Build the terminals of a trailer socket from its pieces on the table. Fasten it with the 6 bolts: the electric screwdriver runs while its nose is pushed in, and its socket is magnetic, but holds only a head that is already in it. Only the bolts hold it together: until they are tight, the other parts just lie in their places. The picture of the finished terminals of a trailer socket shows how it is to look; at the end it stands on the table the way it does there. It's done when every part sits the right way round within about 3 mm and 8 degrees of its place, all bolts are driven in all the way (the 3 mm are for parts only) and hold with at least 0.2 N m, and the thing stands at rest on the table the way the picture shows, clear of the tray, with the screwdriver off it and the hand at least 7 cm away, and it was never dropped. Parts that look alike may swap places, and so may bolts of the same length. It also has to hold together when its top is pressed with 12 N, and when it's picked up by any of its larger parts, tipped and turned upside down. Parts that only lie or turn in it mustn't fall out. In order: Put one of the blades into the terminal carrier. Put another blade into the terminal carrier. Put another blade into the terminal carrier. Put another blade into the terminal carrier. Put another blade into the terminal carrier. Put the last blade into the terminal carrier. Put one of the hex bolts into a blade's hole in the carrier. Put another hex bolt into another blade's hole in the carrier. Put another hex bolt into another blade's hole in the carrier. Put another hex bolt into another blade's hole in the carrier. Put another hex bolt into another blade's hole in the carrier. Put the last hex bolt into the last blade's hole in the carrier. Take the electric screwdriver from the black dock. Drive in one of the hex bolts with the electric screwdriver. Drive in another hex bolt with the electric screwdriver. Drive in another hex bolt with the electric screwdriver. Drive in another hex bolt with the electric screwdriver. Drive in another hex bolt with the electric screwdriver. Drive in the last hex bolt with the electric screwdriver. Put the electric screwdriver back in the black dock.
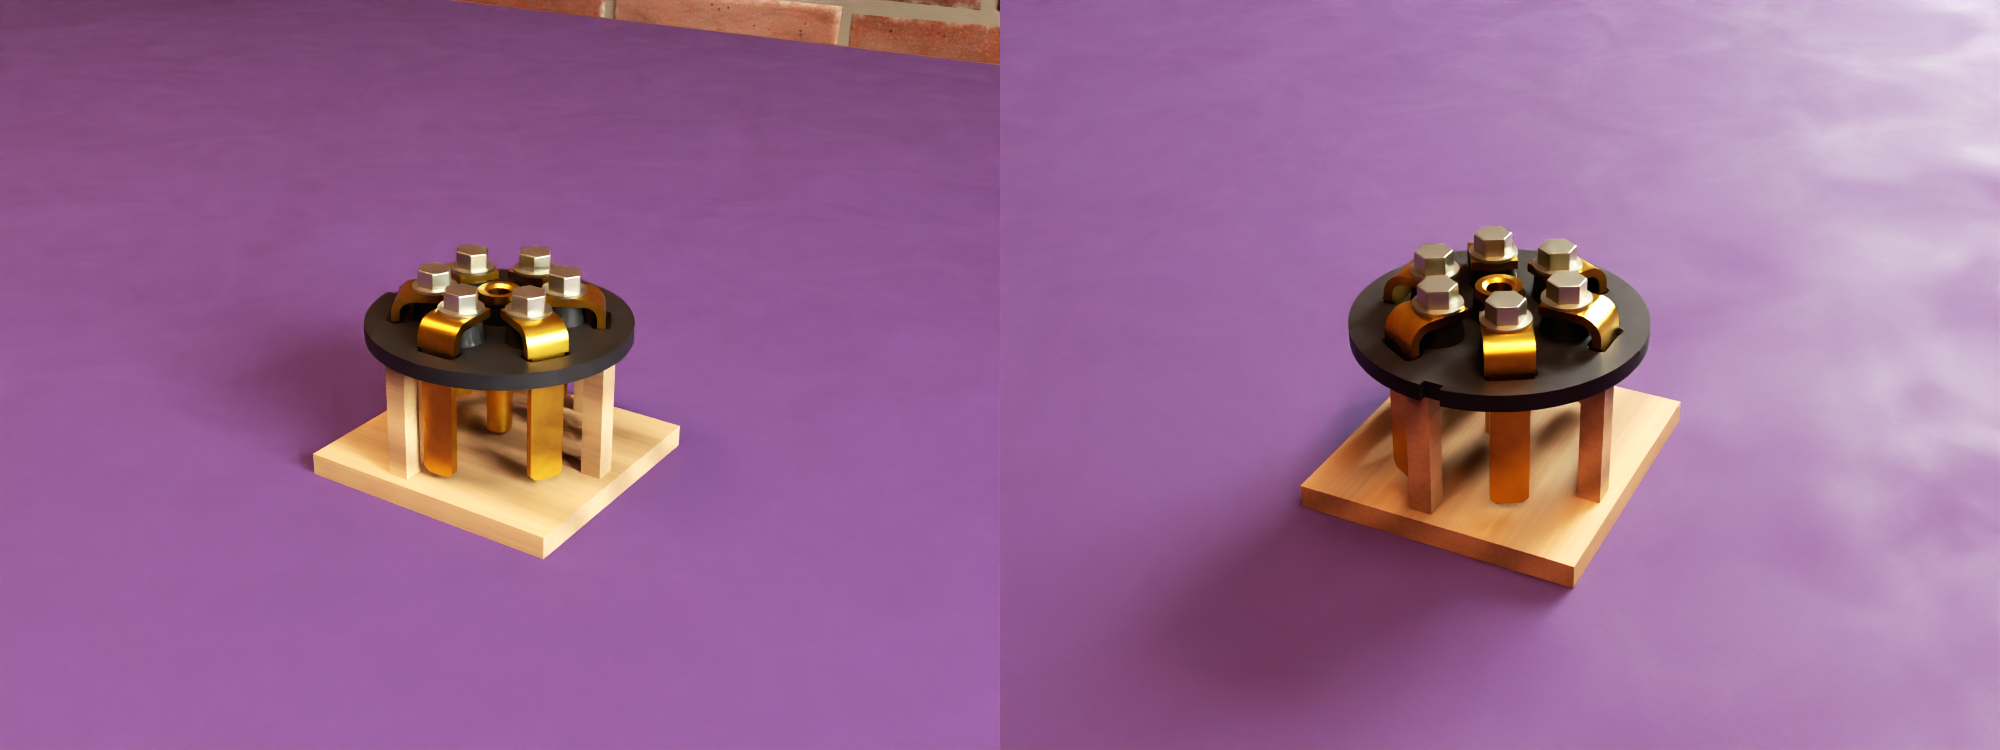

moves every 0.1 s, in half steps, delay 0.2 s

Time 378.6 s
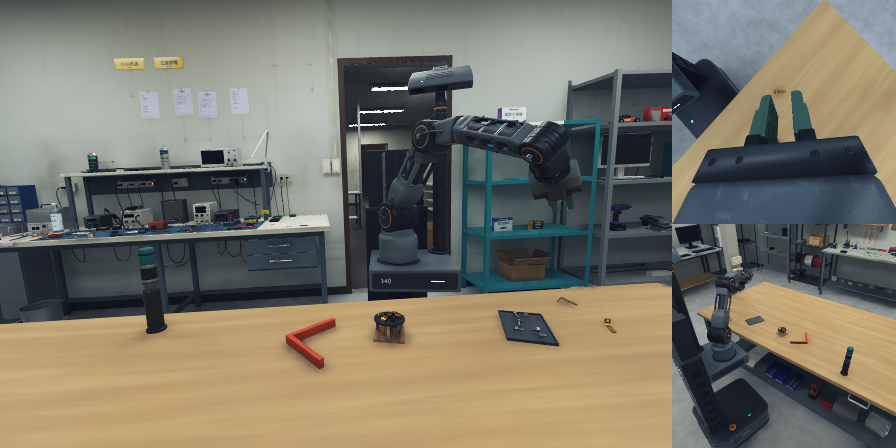C508 R637529449555571543576478439020e574479503

R492502493
R496500497
R497500499
hold
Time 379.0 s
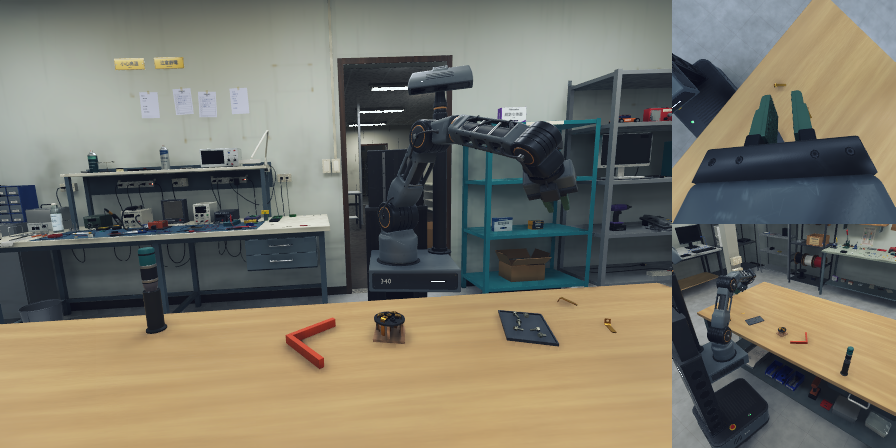C508 R634529446557571542574478437020e572479502

hold
hold
hold
B500500500
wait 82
R504510498
R510522493
R516540488495498504500
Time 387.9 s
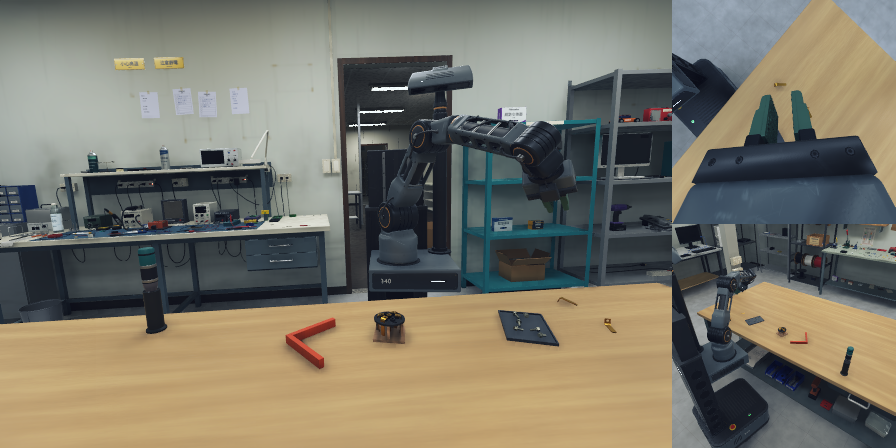C508 R633529446557571542574478437020e572479502

R522554485489498510508
R526568481484496517500
R529576477478494524500
R529578477475492526500
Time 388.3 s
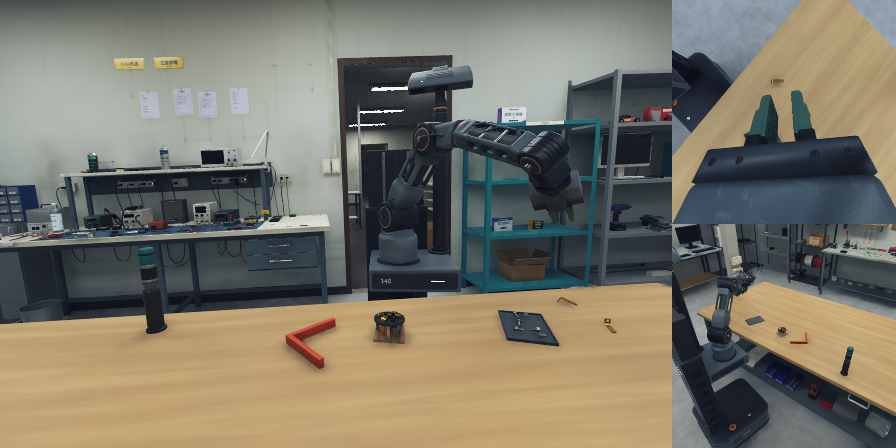C508 R636537444554574539575478438020e575482499

R527572478475492526500
R525566477475494526500
R523564478473494526500
R522562481473492526500
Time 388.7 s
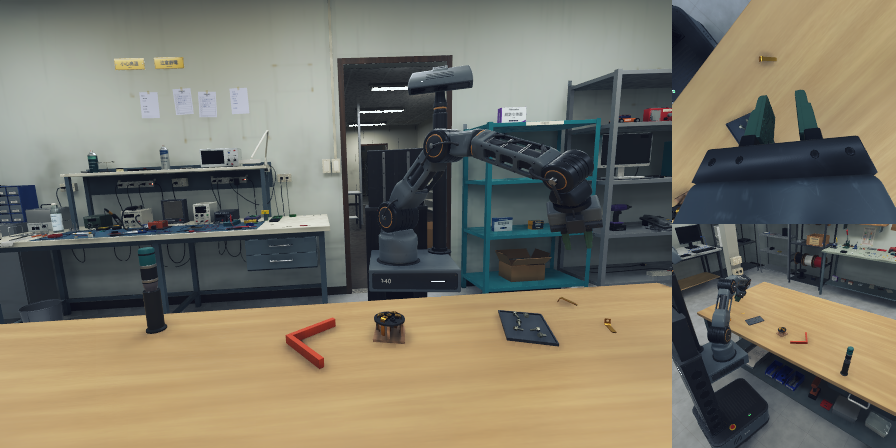C508 R643553439537588528582482446028e583487496

R524562480475492526500
R523566478475494526500
R525568477475494526500
R524568480475494523500
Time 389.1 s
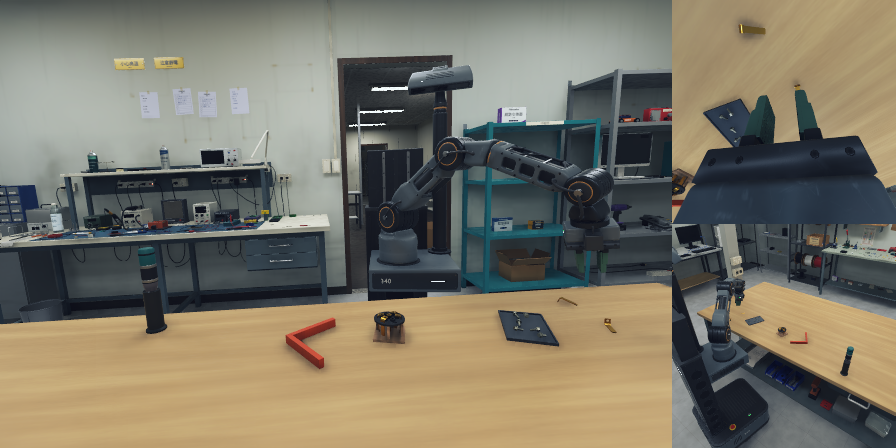C508 R648567434518598511588489453028e591494494

R520566482478494519500
R515558486484494517500
R511550490488496512500
R505538496492498506500
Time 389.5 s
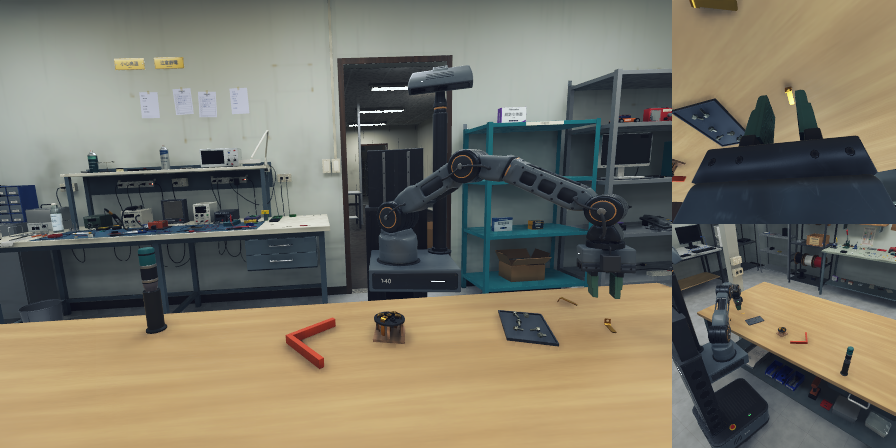C508 R653582430501600494591497459028e599503493

R501526497
R499516498
R500510500
hold
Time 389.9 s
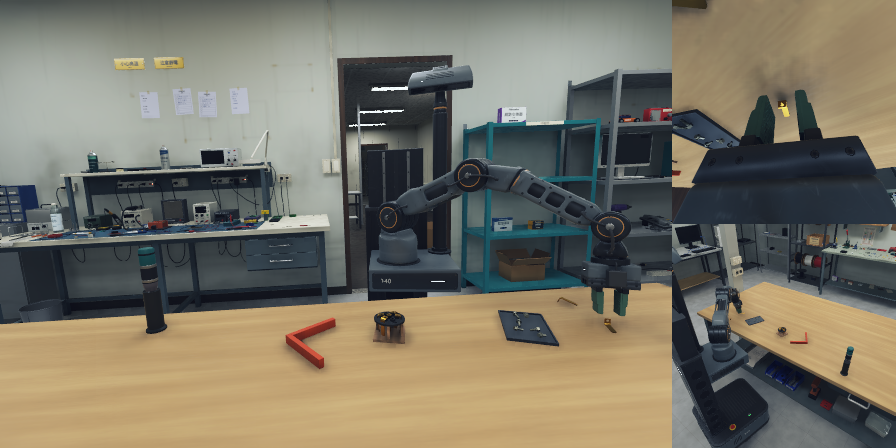C508 R654591429495599488592500461028e603509492

hold
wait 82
R498500501500500500497
R496504506500500500497
R495508509500498500500
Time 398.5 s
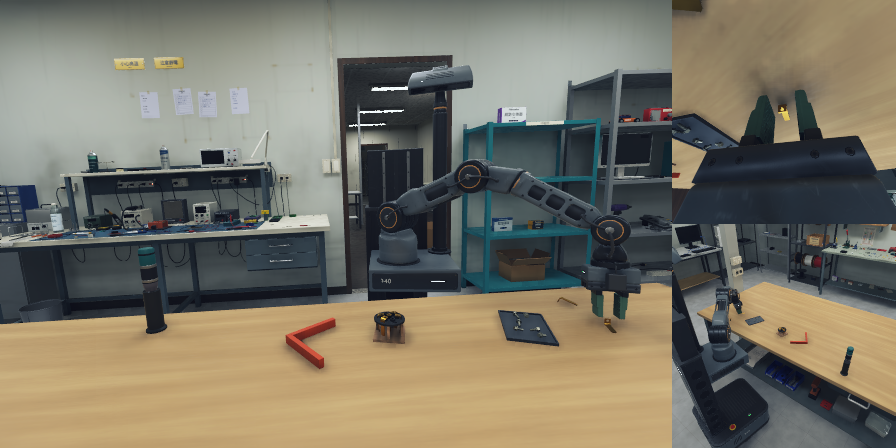C508 R654592429495599488592499461028e603510492

R496510506
R499510503500500500497
R500508500
R500504500500500500497
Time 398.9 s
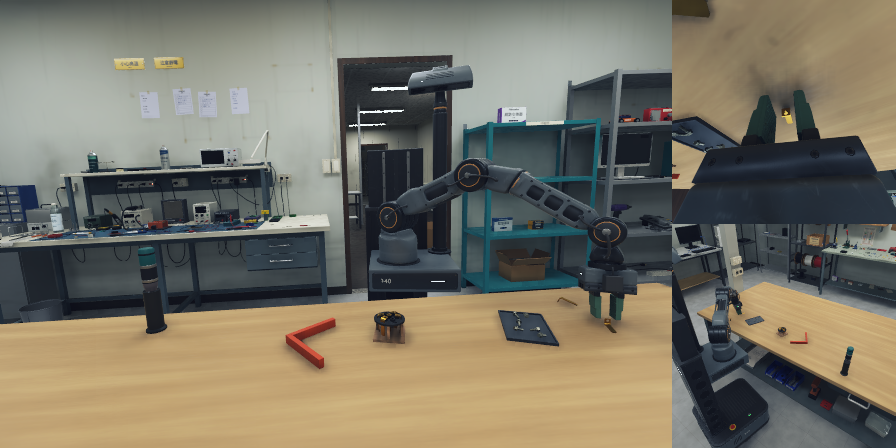C508 R653593430496599488592499461025e603509492

hold
R500500500500500500497
R500500500
R500500500500500500497
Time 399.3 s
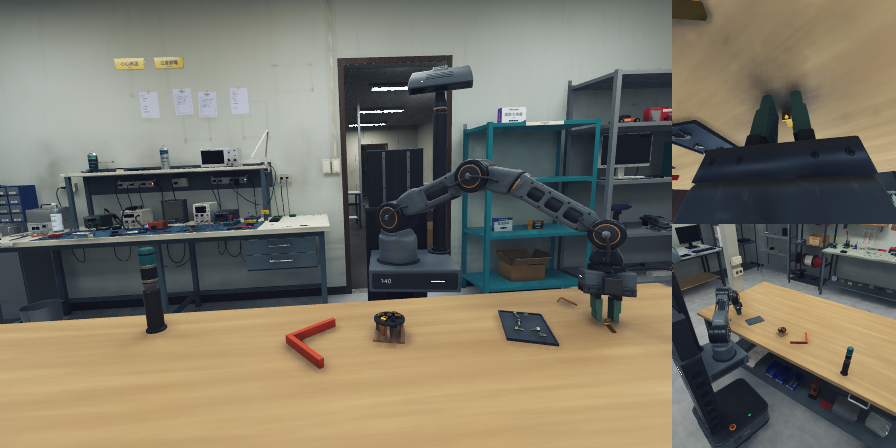C508 R653594430496599488592499461019e603509492

hold
R500500500500500500497
hold
R500500500500500500497
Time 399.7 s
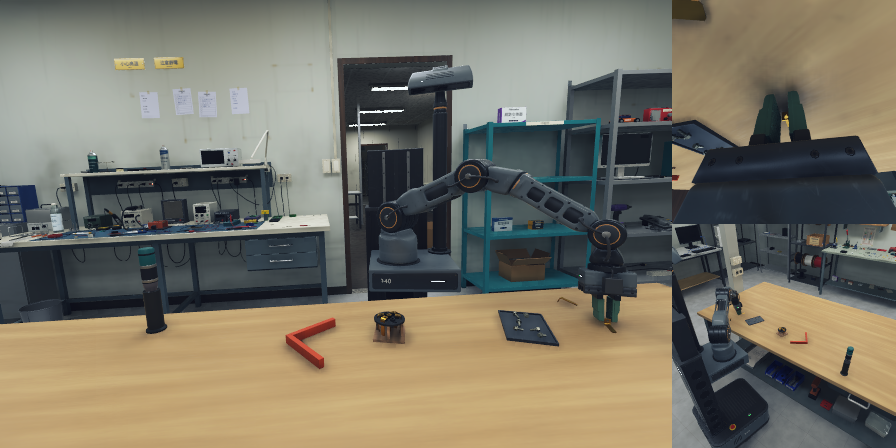C508 R654594430496599488592499461013e603509492

hold
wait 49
R498498501
R498488501
R498474501
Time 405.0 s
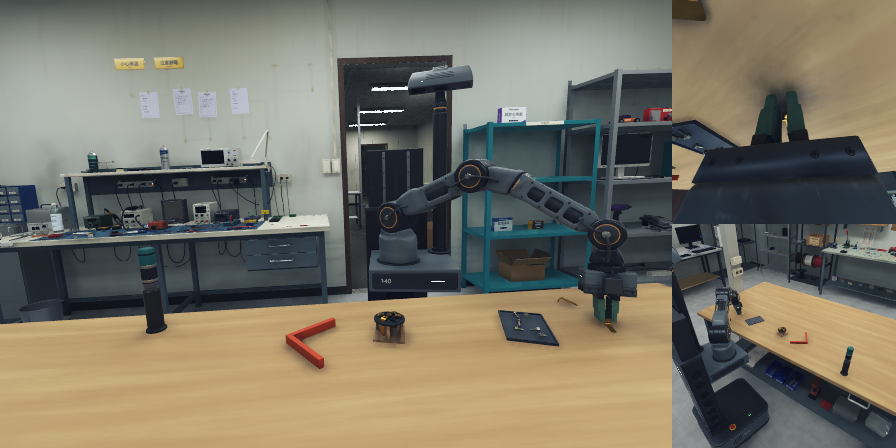C508 R654594430495599488592499461010e603509492

R488458499499506494500
R474450497500512487500
R452454497499518480500
R434468496499522476500
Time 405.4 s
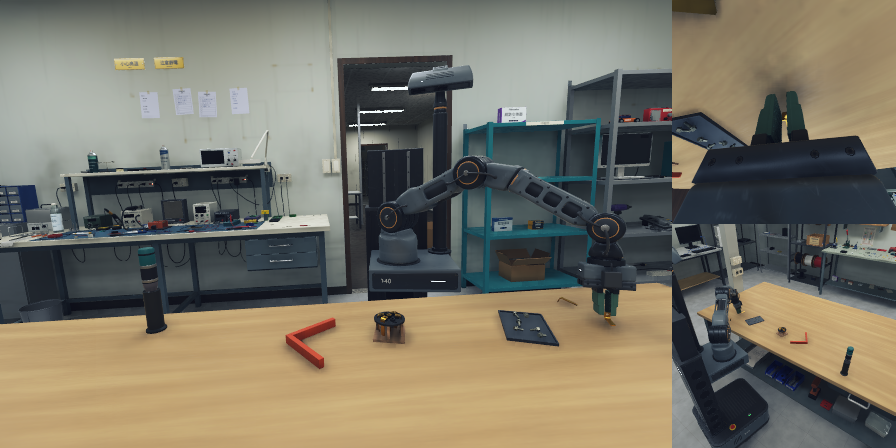C508 R653589430497599488591498460010e601505493

R427478495498526472500
R429486494498526472500
R436492495500526473500
R440492495500526473500
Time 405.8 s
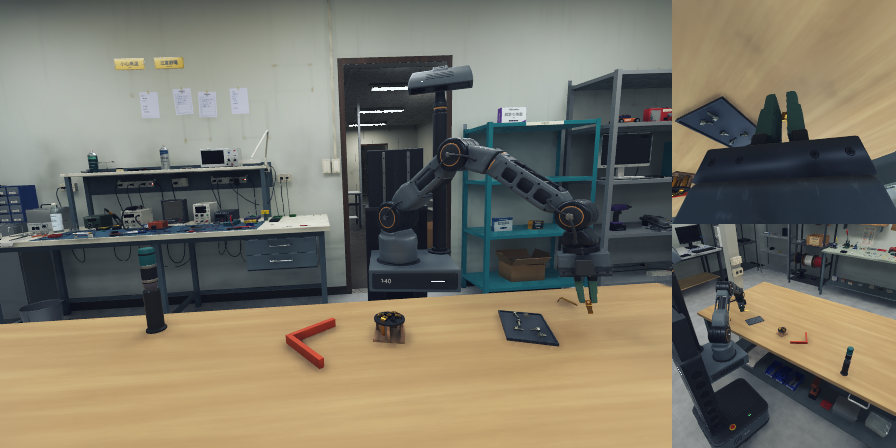C508 R640582429512598486582482446010e590492495

R442492495498524472500
R443492496498524472500
R445492496499526474500
R446492495499526474500
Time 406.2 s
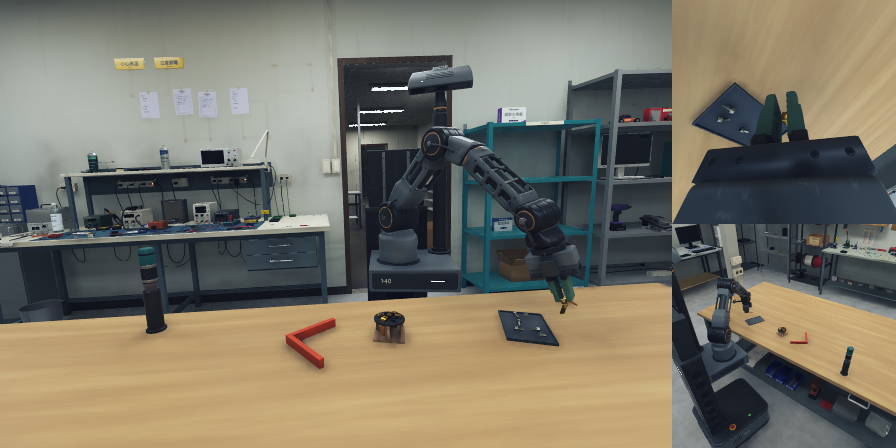C508 R627580427530594482565466432010e579484498

R448492494499524474500
R449492496500526471500
R452492497500526471500
R452492497498526472500
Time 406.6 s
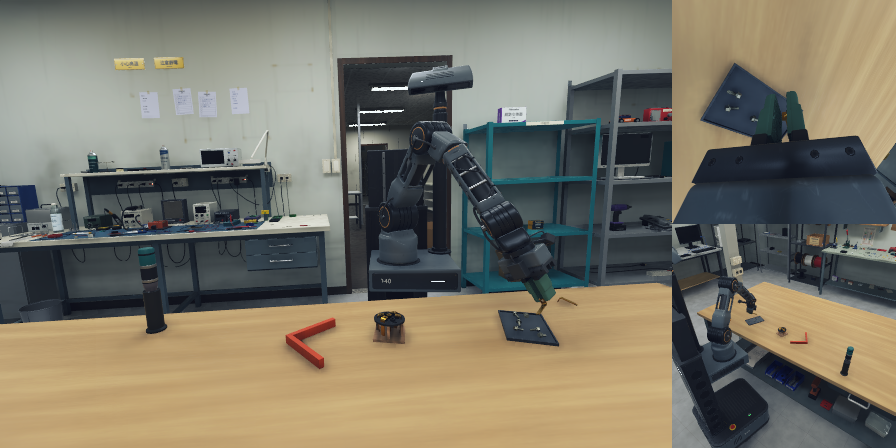C508 R615578426544586474543454422010e571480500

R450492497499524474500
R451492499499524474500
R452492501498526472500
R451492504498526472500
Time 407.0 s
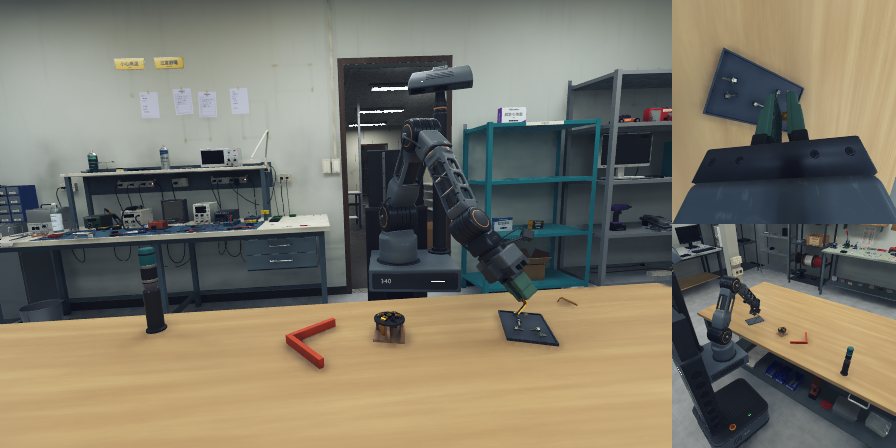C508 R604576425554576464517448416010e564478501

R452492505498526472500
R450492506498526472500
R451492508498526472500
R450492511500526471500
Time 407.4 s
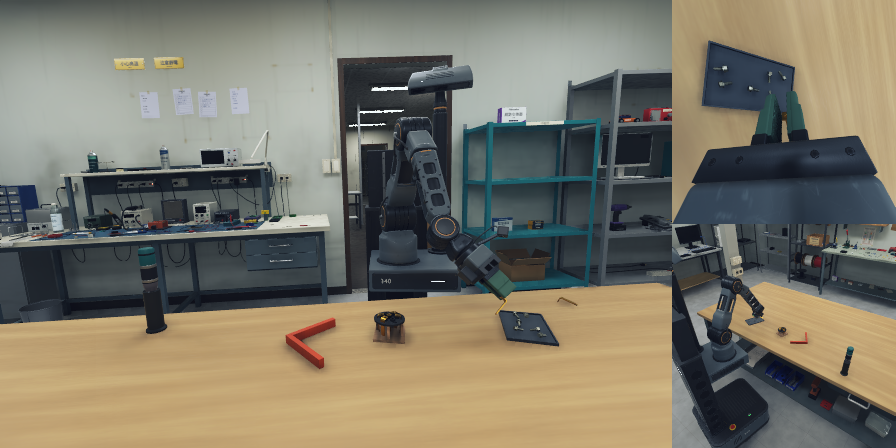C508 R593574426561563451489446417010e558476502

R450492511500524473500
R450492511499524474500
R448492512498526472500
R448492512498526472500
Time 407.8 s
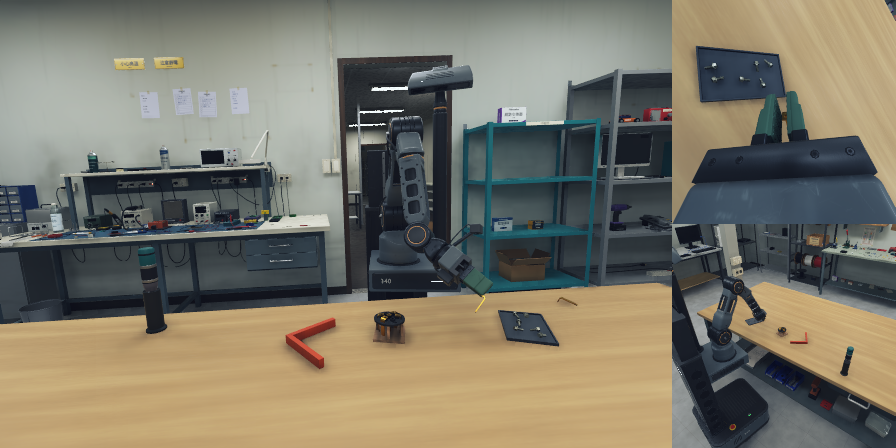C508 R582573428562550439463450422010e553476503

R446492513498526472500
R444494513498526472500
R443494514499524474500
R441492515500524473500
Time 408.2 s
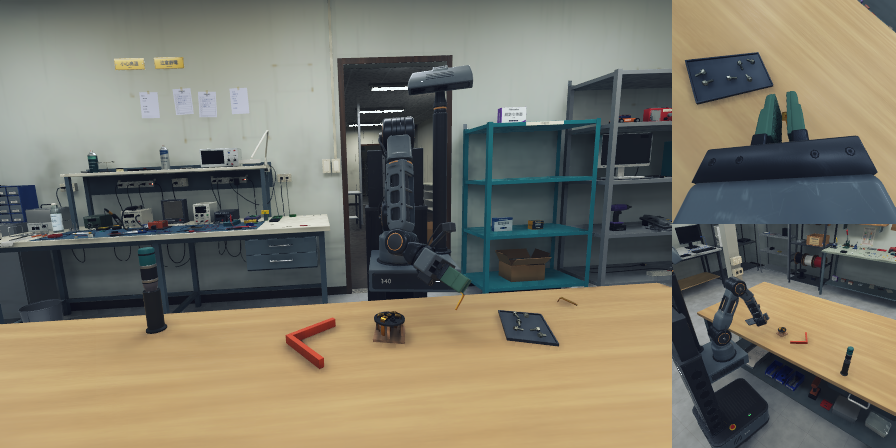C508 R570571430558536427439460432010e548476503

R438490514498526472500
R434492516498526472500
R429492519498526472500
R425492520498526472500
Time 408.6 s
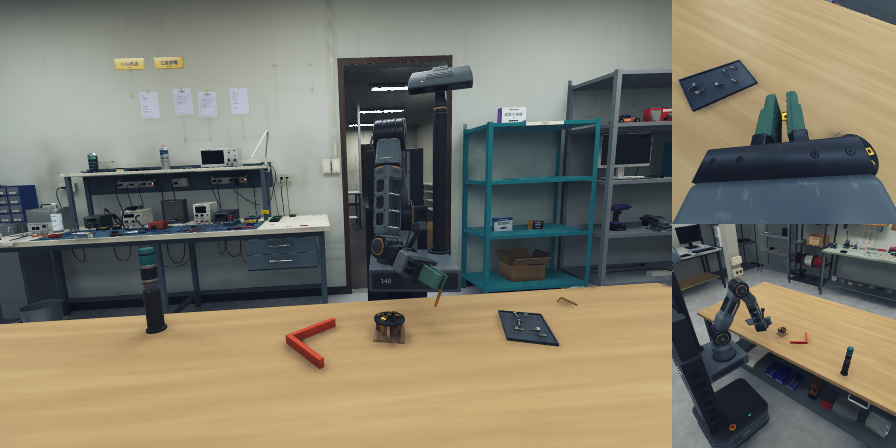C508 R557569433549525416420474446010e542477503

R428492517499522476500
R432494515499520480500
R438496510498516483500
R448500503498512487500
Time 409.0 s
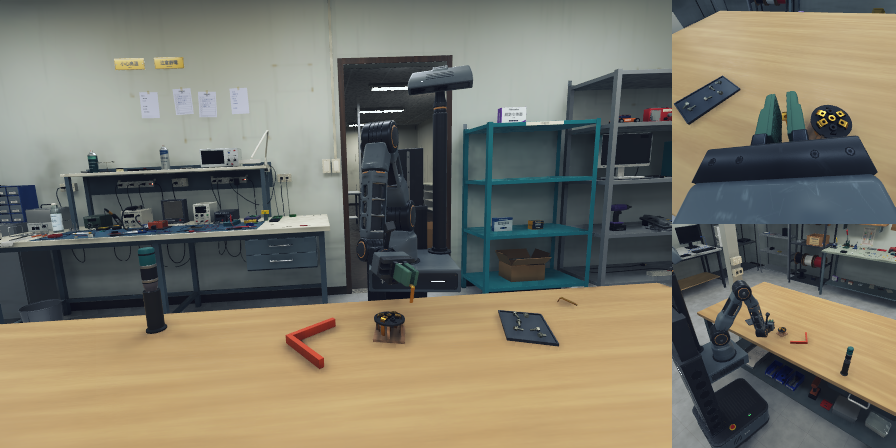C508 R541567437537515408408491461010e534478504

R465502492500508491500
R482504486
R494504487
R498504492
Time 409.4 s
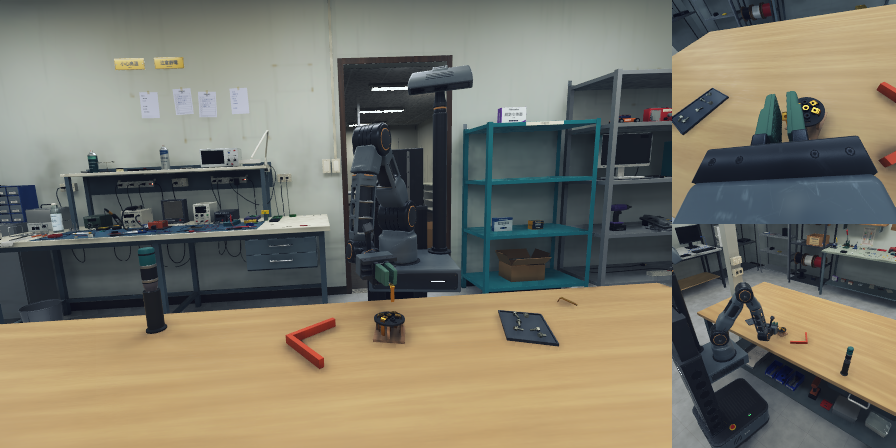C508 R530567438530511405405500470010e529480505

R500502496
hold
hold
hold
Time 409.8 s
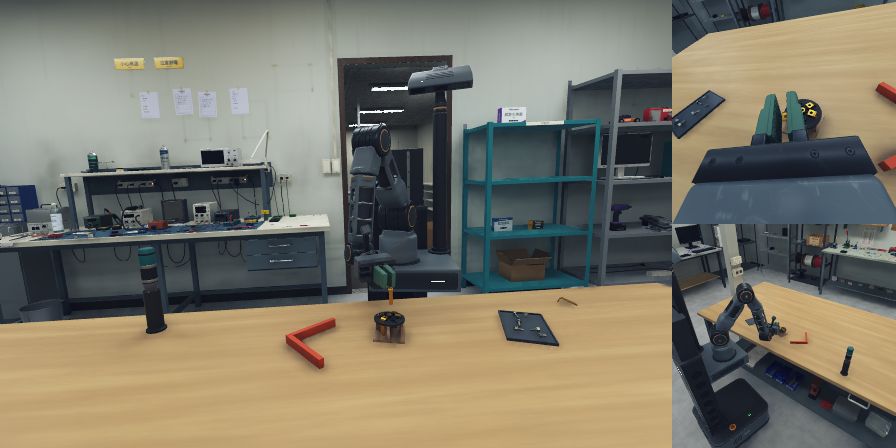C508 R529568436529511405404501471010e528481504

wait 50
R499500498
R499500489
R499500479
R498500468499500503500
R498500459
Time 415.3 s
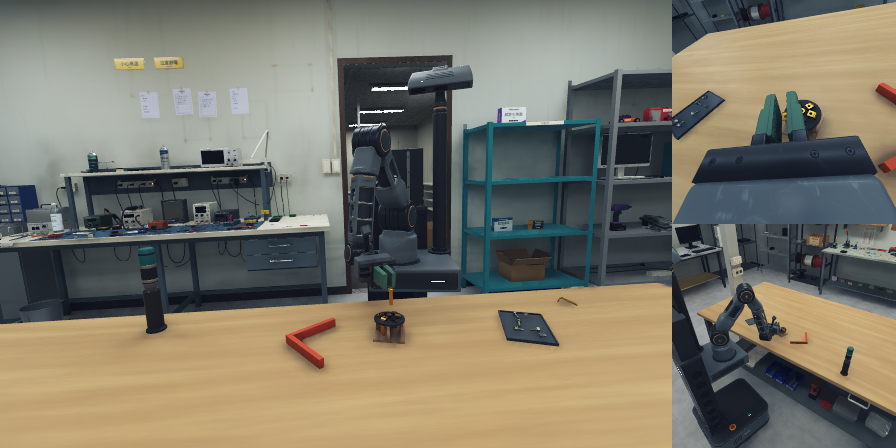C508 R529568435529511405404500471010e529481503

R499502452
R498502454500498500500
R497502461
R498506472
